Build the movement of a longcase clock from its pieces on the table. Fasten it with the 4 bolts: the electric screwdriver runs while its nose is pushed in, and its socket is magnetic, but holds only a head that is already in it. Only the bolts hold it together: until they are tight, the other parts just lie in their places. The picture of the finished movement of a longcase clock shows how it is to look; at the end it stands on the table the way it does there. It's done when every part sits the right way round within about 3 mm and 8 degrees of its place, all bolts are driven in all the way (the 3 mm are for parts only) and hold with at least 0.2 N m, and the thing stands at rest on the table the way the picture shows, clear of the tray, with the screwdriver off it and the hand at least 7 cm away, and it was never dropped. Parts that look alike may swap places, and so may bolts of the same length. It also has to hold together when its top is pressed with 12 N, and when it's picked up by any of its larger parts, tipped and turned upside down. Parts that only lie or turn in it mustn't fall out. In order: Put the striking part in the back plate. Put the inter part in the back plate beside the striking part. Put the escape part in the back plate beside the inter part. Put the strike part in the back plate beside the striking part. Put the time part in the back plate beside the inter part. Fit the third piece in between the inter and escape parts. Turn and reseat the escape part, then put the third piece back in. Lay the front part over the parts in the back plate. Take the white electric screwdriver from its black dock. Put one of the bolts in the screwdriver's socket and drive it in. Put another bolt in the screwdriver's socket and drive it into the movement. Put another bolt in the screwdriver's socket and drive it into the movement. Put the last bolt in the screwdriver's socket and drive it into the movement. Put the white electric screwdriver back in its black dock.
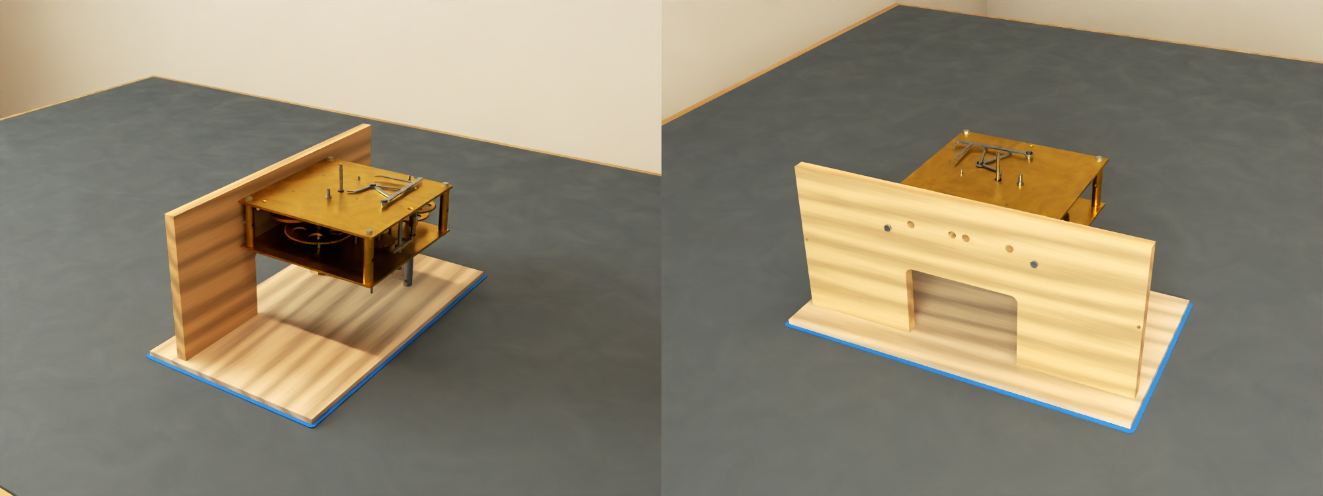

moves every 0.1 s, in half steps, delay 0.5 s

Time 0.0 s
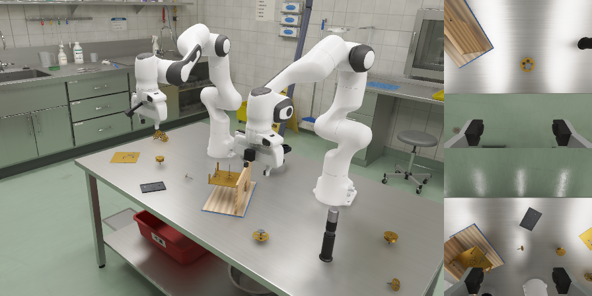C523 R427627611500600501427500568080e486554714 L535642541499600500573501432080e623549610

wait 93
R498500501
R487502514500504500500
R471504530500508500495
R454506553500514500500
R448508571500518500492 L500500500
R447512590500520500500
R454518597500520500497
R459518602500522500500
R465518600500522500496
R469518603500522500500
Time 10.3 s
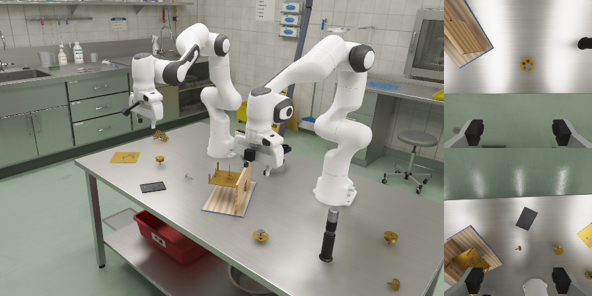C523 R422628617500600501431499572075e486554716 L535643541499600500573501432080e623549610

R471520604500520500497
R474520604500520500500
R478520604500520500497
R481520605503522501500
R481522605503522501496
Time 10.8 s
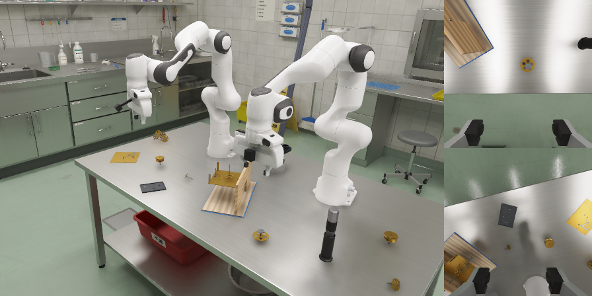C523 R410632642500600500446500584065e489550727 L535643541499600501573501432080e623549610

R483524604502520499500
R485524603500520500497
R486524605500520500500
R486526605500522500497
R487528604502522499500
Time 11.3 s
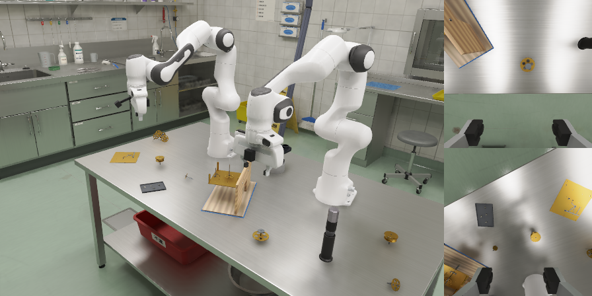C523 R403638670500600500463500593059e495549737 L535643541499600501573501432080e623549610

R488528601503520501497
R491528602501520502500
R494532602500522500500
R496534603500522500500
R496536603503520501500
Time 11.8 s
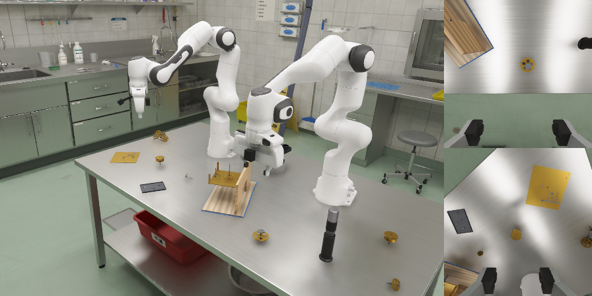C523 R399644697501600500482500598049e499548744 L535643541499600501573501432080e623549610

R500536601503520501500
R501538598500522500503
R503538595500522500500
R503540595500520500500
R504544597501520502496
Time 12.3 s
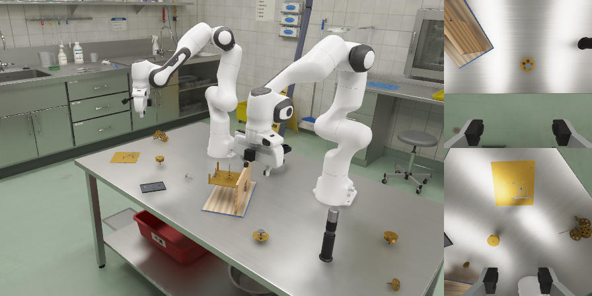C523 R397652724501600500501500600046e501548748 L535643541499600500573501432080e623549610

R506548600503522501500
R509552598503522501500
R514556593500520500500
R520560588500520500500
R523560581503520501500
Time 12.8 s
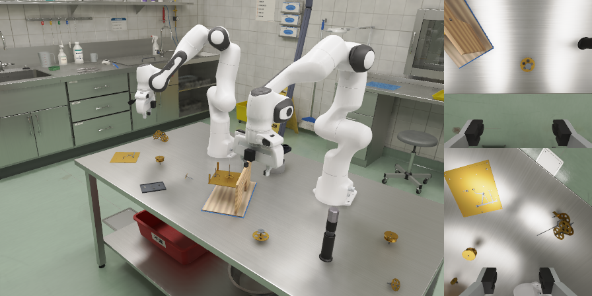C523 R397662750501600499520500598049e497549749 L535643541499600500573501432080e623549611

R522552563503516501500
R517540546503512501500
R509522525
R502508508500502500500
hold
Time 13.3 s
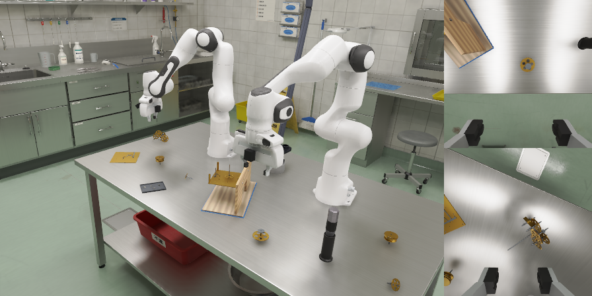C523 R400676776501600499539500592045e484550748 L535642541499600500573501432080e623549611

hold
R500500500
hold
hold
hold
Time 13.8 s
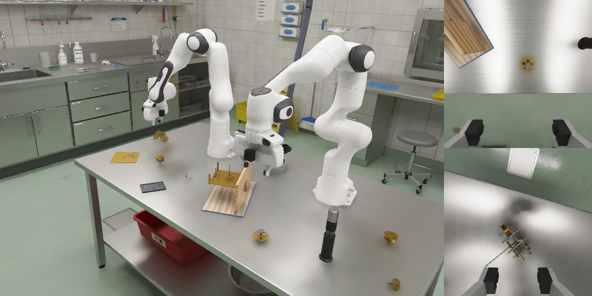C523 R404685786500600500547500588045e476553747 L535642541499600500573501432080e623549611

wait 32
R502500499502502499506
R501502497501508497500
R499506494499514494506
R500510491498520488500
R500514488499528482508
R498518485500538479500
R497522483500544475506
R497524483500548472500
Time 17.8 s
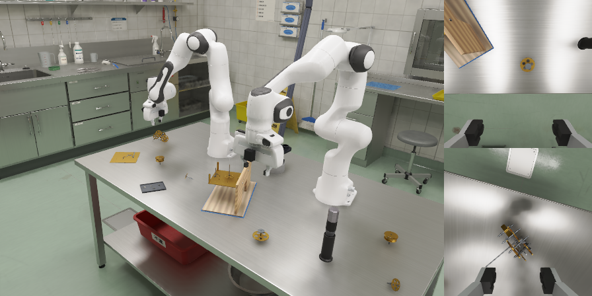C523 R404685786501600500549499587051e476553747 L535642541499600500573501432080e623549610

R498524485502548471503
R498526485505546472500
R499524489505544472500
R500522491505538476500
R501518493505530481500
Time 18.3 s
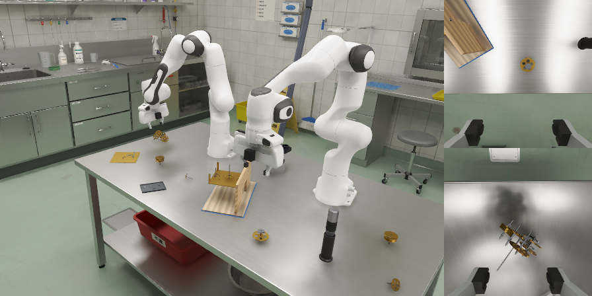C523 R403689782517598497571490569067e467556744 L535642541500600500573501432080e623549611

R501512493504520486500
R498508497501514490505
hold
hold
R501498502500500500497
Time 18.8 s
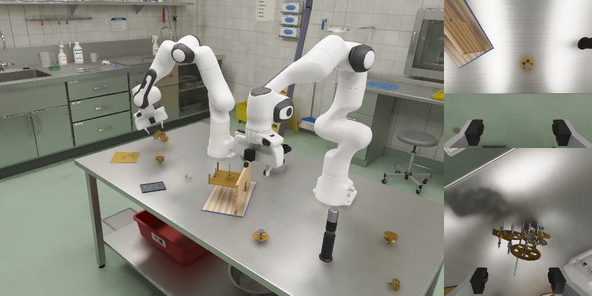C523 R403695779538592489588467534070e454564739 L535642541500600500573501432080e623549611

hold
R500500500
hold
hold
hold
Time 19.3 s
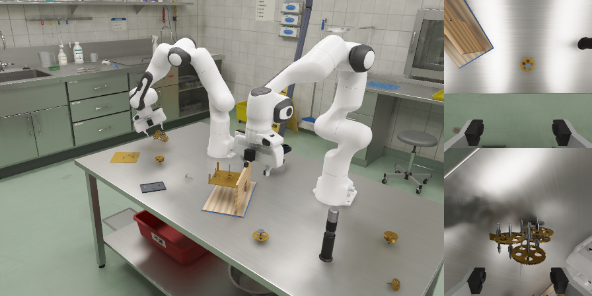C523 R402697778544589486589460523075e450567738 L535642541499600500573501432080e623549610

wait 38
R502504499
R506514499
R510522497
R512524498
R511524496
R511522496
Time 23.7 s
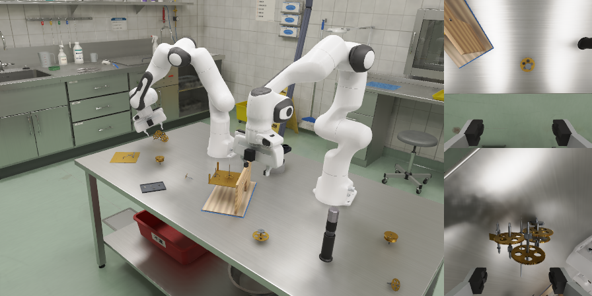C523 R402697778544589486589459523072e450567738 L535642541499600500573501432080e623549610

R507516496
hold
R502502499
hold
hold
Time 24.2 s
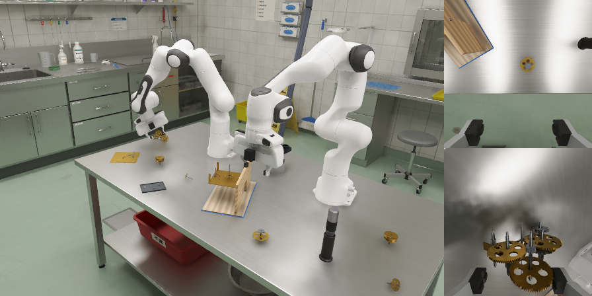C523 R405703777544589486588459523072e448569737 L535642541499600500573501432080e623549610

R500500500500498500460
R500500500500498500460
R500500500500500500460
R500500500500500500460
R500500500500500500490
R500500500500500500490
R500500500500500500490
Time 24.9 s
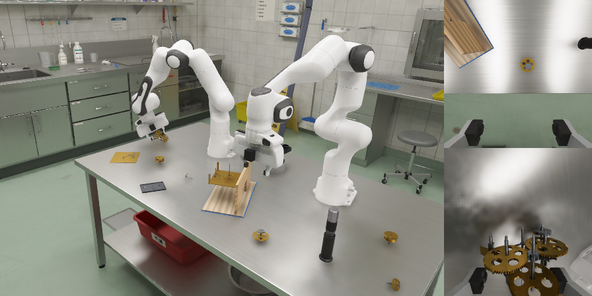C523 R406705777544589486588459523072e447570737 L535642541499600500573501432080e623549610

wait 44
R500496500
R500490500
R500480500
R500470500500500500460
R497460499500500500460
R502514499500500500460
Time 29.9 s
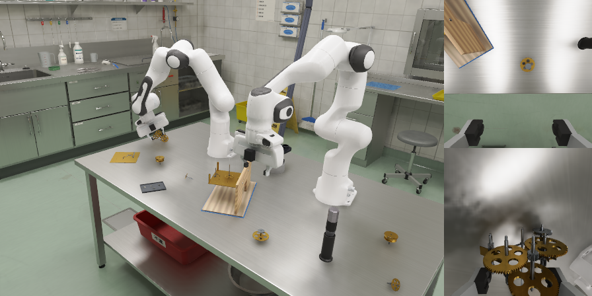C523 R406705777544589487588459523062e447570737 L535642541499600500573501432080e623549610

R503532501500500500466
hold
R496508500499500503500
R495502498500500500500
R508500502
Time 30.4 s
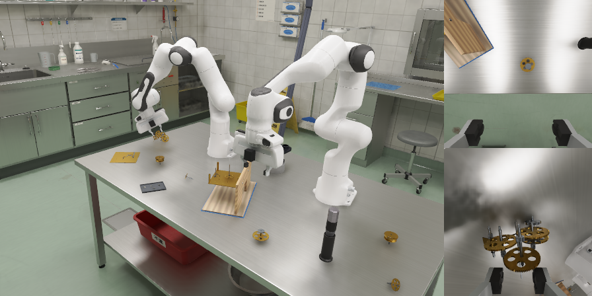C523 R405698777544589487589460523027e452566737 L535642541499600500573501432080e623549610

hold
hold
hold
hold
hold
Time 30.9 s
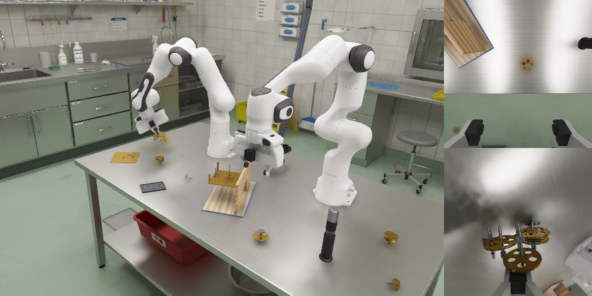C523 R406699777545588487588459523000e451566737 L535642541499600500573501432080e623549610

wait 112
R500498500
R497490502
R489480504500500500514
R482468505500500500507
R480462505498498501510
R479462507495490503500
R483468510488482502500
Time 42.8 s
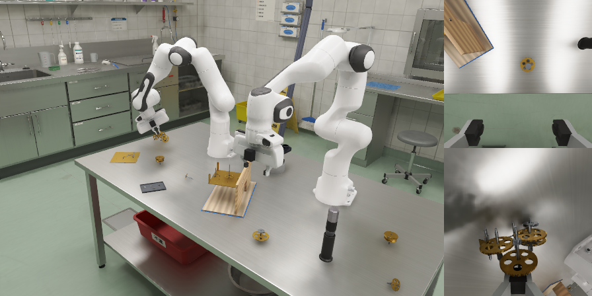C523 R407699778545588486588458523000e451566738 L535642541499600500573501432080e623549610

R492482509481470504500
R495492507475460505500
R500500504472452507500
R499502507468448509500
R499502507466448510500
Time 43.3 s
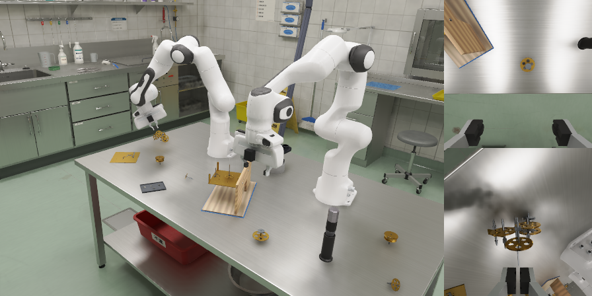C523 R402691779545588486588460526010e454564739 L535642541499600500573501432080e623549610

R502504508466448510500
R501504506466448510500
R501504506466448510500
R501504506466448510500
R501504506467450512500
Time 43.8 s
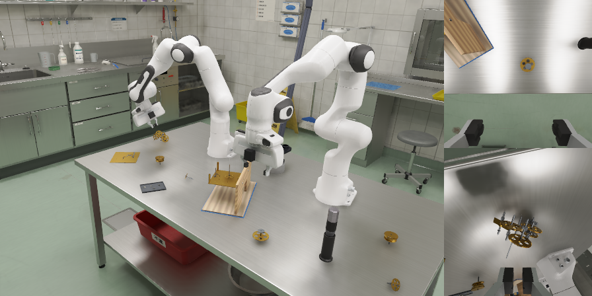C523 R401688781546587483572475565010e454564742 L535643541499600500573501432080e623549610

R500506504467450512500
R500506504469454511500
R499504503474460510500
R499502503478468510500
R501502502483478507500
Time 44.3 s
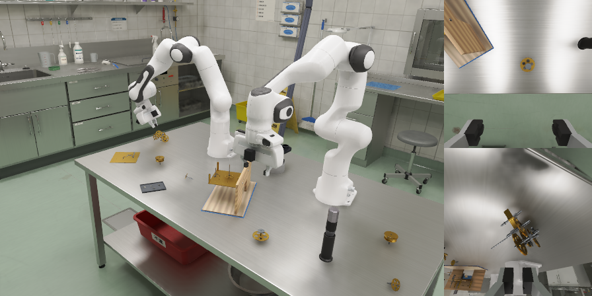C523 R402689783547585479532506595010e453565746 L535643541499600500573501432080e623549610

R501502502490486503500
R501500502496494500500
hold
hold
hold
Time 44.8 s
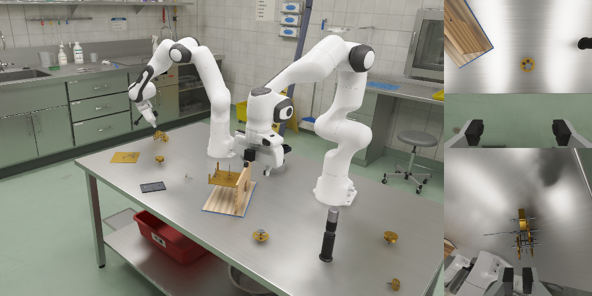C523 R402690784548584475491533594010e452566750 L535643541499600500573501432080e623549610

hold
hold
hold
hold
hold
hold
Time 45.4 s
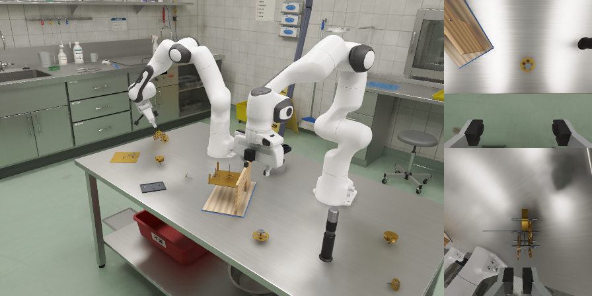C523 R402690784549583474484537591010e452566750 L535642541499600500573501432080e623549610

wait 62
R502502499
R505510497
R509520495498498501500
R512524493
R512522493
R510520494
R509518495
R505512497
hold
hold
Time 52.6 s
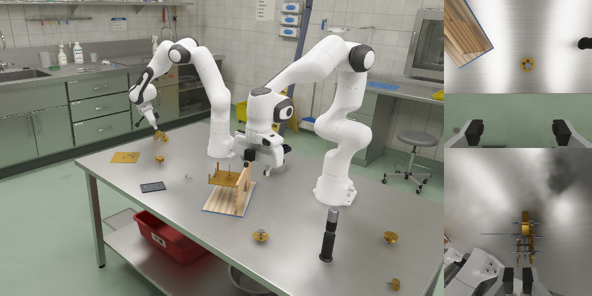C523 R404694783549583474483538591010e451567750 L535642541499600500573501432080e623549610

hold
R500498500500500500490
hold
R500500500
hold
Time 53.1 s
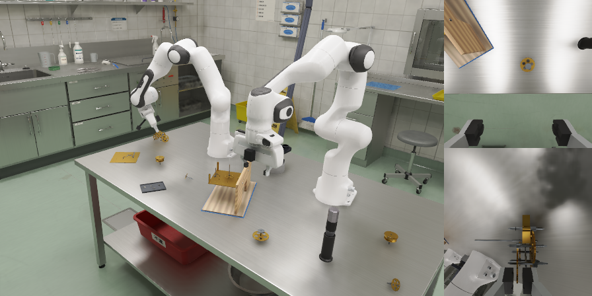C523 R405697782549583474484538591010e450568750 L535642541499600500573501432080e623549610

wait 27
R500500500
R500494500
R502484499
R500470500
R500462500
R500462500
R500468500
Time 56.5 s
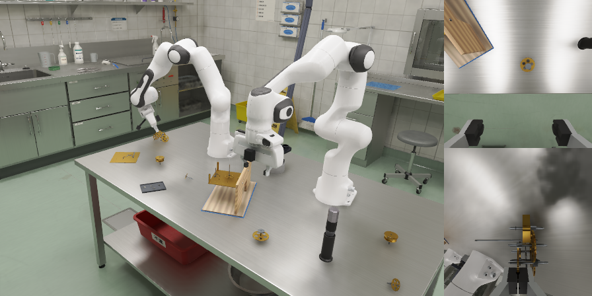C523 R405697782549583474484538591001e450568750 L535642541499600500573501432080e623549610

R500480500
hold
R500498500500500500500
R500500500
hold
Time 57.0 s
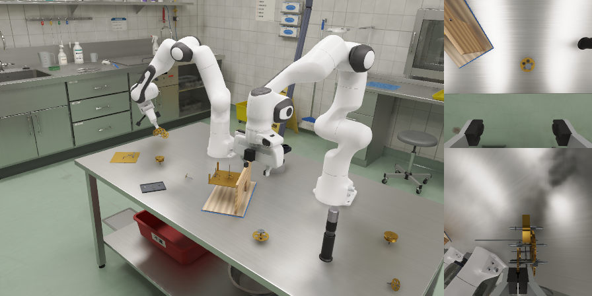C523 R406690782549584474483538591001e455564750 L535642541499600500573501432080e623549610

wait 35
R498496497502502499500 L498498501500502500500
R495488482502506496500 L488494507499508503500
R487474461502510492500 L475488512496516505495
R482460436507516487500 L457478522492528507500
R482452419509522483500 L445470533492536509494
R486452409509524483500 L437466552490546510500
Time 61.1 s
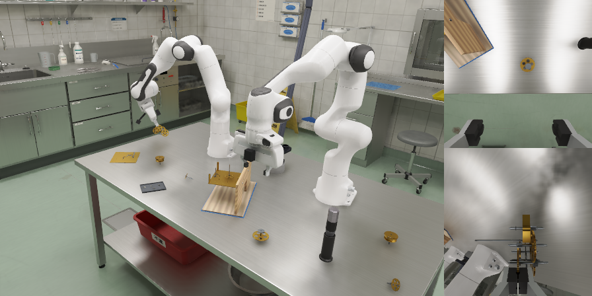C523 R406687782548584474483538591001e456563750 L535642541499600500573501432080e623549610

R495456406508524482500 L434466567486552512495
R504458401508524482500 L435470580485554513500
R512462399510524481500 L441474586484554512495
R516464399510522481500 L447476590481554511500
R522466400509522479500 L451478592480554509495
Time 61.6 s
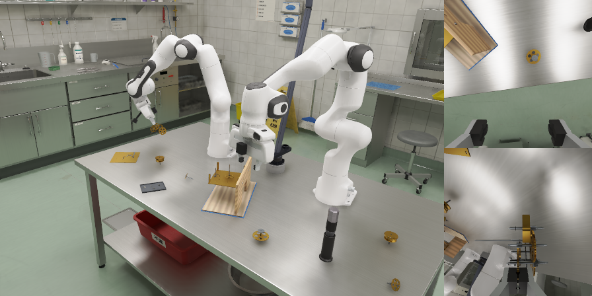C523 R402680770552581472498534594001e459561746 L527638546494600497559501419071e623549612

R527466402509522479500 L457482595477552508500
R529468401512522480500 L461484598477552508496
R532470399512522480500 L468486601476552507500
R536474401512522480500 L472486601473550506500
R537476403511520478500 L474488604473550506500
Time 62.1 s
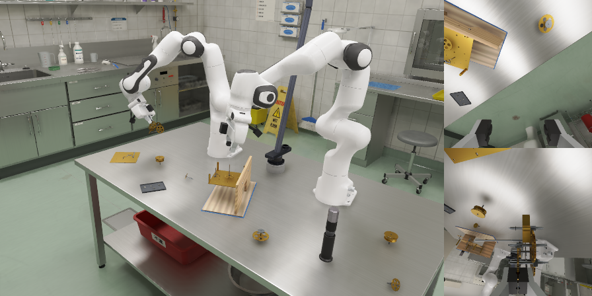C523 R404669743558574467524523594001e466557741 L510630566481598489513491401061e626549617

R538480405511520478500 L477492605472550504500
R540482404512520480500 L482492607470550503500
R543482402512518480500 L488494608467548503503
R546482403512518477500 L498498607466546501500
R550482405512518477500 L510502602468546500500
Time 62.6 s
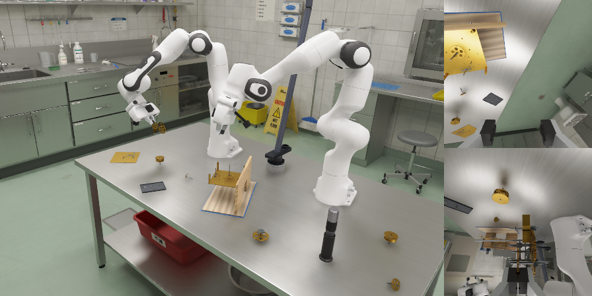C523 R412661717564567463546506589001e473554738 L501626592468592480468469411052e629548623

R551480407513518479500 L521504594468544500495
R553482408513518479500 L524512576469536499500
R555482411513518479500 L509532545478526498500
R557484415514516476500 L489548518487518501500
R561488417514516476500 L475554493
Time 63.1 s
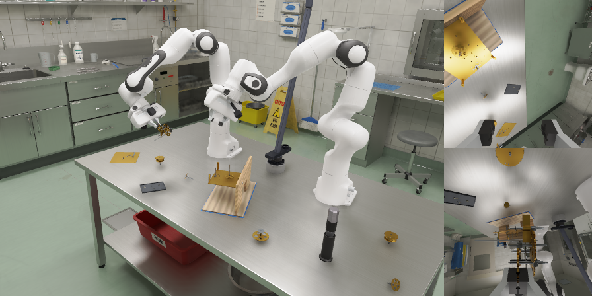C523 R423657692570559459560484579001e478552735 L497624620455585472435447446055e632549628

R564490418514516476500 L471548484500502500500
R568488418514516476500 L470542480
R571488418515516478500 L473536485
R573488422515514478500 L484520493
R578492431514514476500
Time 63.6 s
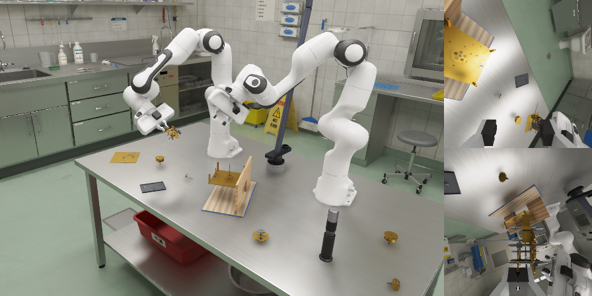C523 R437652668574550455566461565001e484551732 L499630636446577467423438481050e632549630

R584496441514514476500
R584498453515512478500
R571500467512510481500
R551500480507508487500
R526502492503504494500
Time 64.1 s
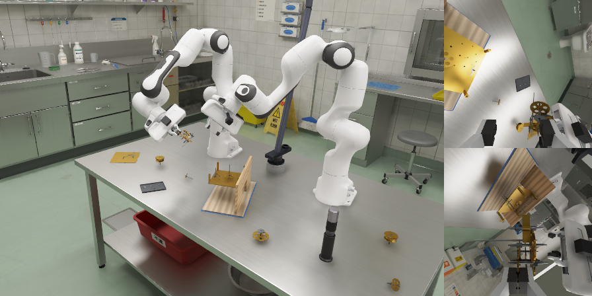C523 R456649646577541452563439548001e488550729 L493640633446577467423439482050e620550625

R508500498 L499500498
hold
hold
hold
hold
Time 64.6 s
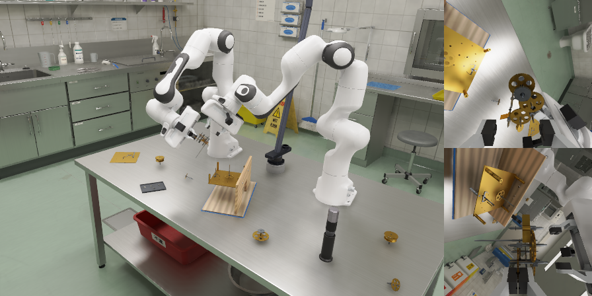C523 R475648635579533449554423534001e493550728 L493640633446577467423438482050e620550625

hold
hold
hold
hold
hold
hold
R500500500
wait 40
L499502498500500500503
L493510495499500498500
L488520491
L485524490499500498495
L486520492500500500500
L487518493
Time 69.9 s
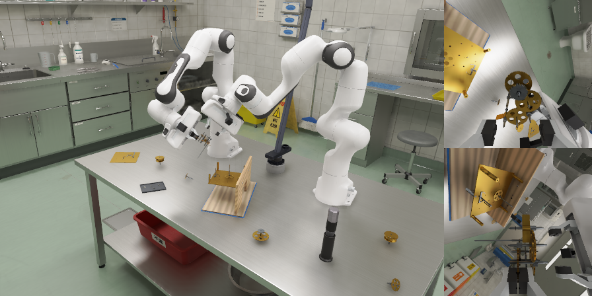C523 R476648635579533448554422533001e493550728 L492640633446577467423438482050e620550624

L489516493
L493510495
hold
hold
hold
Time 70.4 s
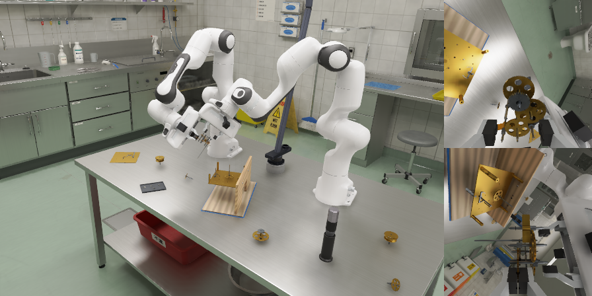C523 R476648635579533448554422533001e493550728 L490644631446578467423439482048e614551621

L500500500500500500460
L500500500500500500460
L500500500500500500460
L500500500500500500460
L501500502500500500465
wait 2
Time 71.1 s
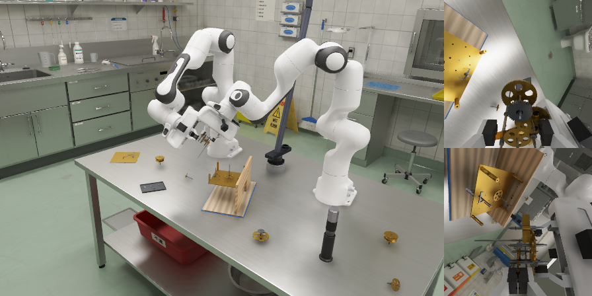C523 R476648635579533448554422533001e493550728 L488647630446578467423439482048e611552619

hold
hold
hold
hold
L500500500
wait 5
R500500500500500500514
R500500500500500500509
hold
hold
hold
hold
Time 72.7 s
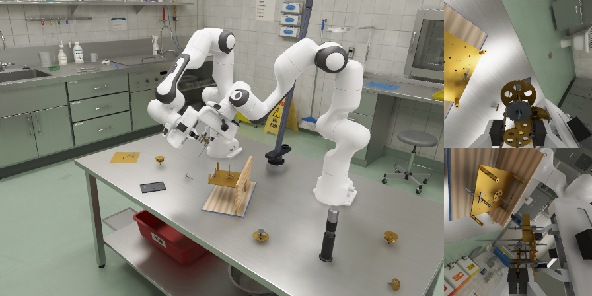C523 R476649635579533449554422533001e493550728 L488647630446578467423439482035e611552619

L500498500
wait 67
R497498502
R484494509
R472488516
R461482524
R451480532
R441480538499498503500
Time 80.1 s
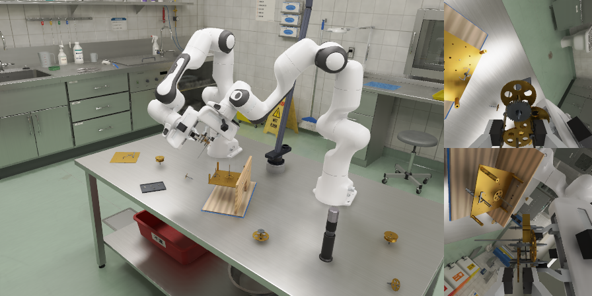C523 R476649635579533449554422533010e493550728 L488647630446578467423439482035e611552619

R442486540497496511506 L500500500502498499500
R460506534495490524500 L502498496505494497500
R484530528493484536513 L507494492510488497500
R499550523493480548500 L513490486516480496500
R507558521492476555508 L517488481522472494500
